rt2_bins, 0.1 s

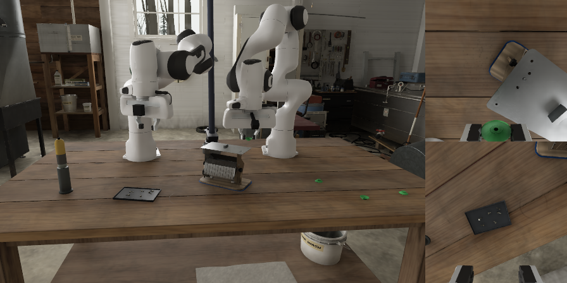R 469 -271 251, 0 1 -100, 50 86 0, 46. L 410 105 194, 0 0 -100, 0 -100 0, 29. Camera 1491 -138 473, -96 9 -27, 9 100 1

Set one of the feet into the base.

0 128 128 128 128 128 128 109 128 128 124 128 128 128 196
